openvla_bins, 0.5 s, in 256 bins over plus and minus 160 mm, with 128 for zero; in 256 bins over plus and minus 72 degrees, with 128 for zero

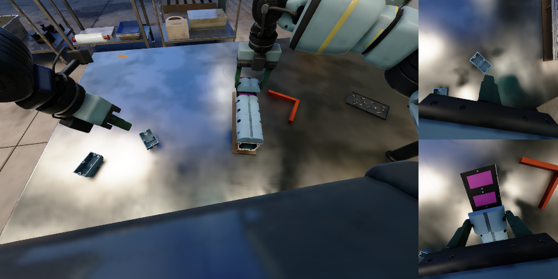R 139 -192 484, 0 52 86, 100 8 -4, 76. L -218 -37 360, 22 26 94, 91 29 -29, 0. Base. Camera 1201, 0 -52 -86

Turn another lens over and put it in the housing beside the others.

128 128 128 128 128 128 153 83 139 121 99 93 92 0 128 128 128
